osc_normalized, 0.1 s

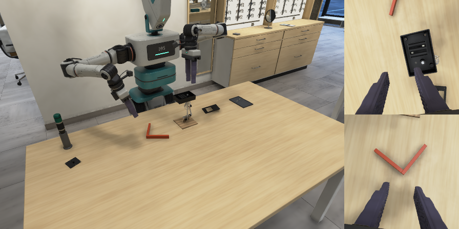R 399 -343 190, 3 33 -94, 100 -8 0, 47. L 449 -1 302, 13 -7 -99, -98 16 -14, 47. Base. Camera 1342 -708 784, -71 46 -53, 56 83 -3

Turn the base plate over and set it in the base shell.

[0.000, 0.000, 0.000, 0.000, 0.000, 0.000, 0.27, 0.129, 0.077, -0.034, -0.007, -0.148, -0.083, 0.26, 0.000, 0.000, 0.000]
